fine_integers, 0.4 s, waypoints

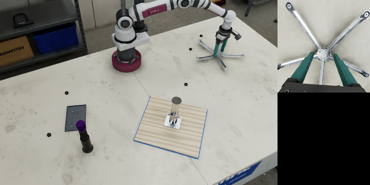R 182 516 27, 1 0 -100, 27 -96 0, 62. Camera 1041 -421 1014, -59 28 -75, 43 90 0
18217,51617,2697,31109,4337,84,6220

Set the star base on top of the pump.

18216,51617,2497,31110,4326,94,2221
